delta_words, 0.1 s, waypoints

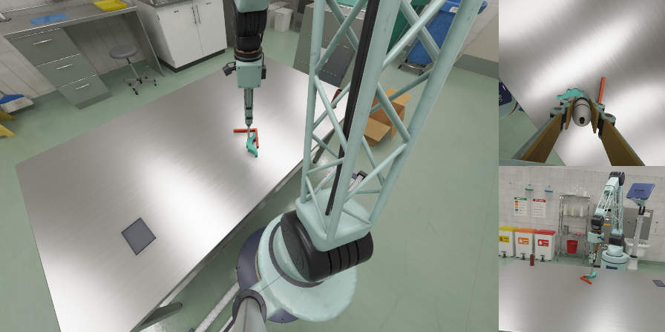R -4 486 597, 0 100 1, -6 -1 100, 35. Base. Head -30 56. Camera 666, 0 83 56, 100 0 0

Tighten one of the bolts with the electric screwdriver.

R down 3 tipaway 0 close 35 B500501500 E502500
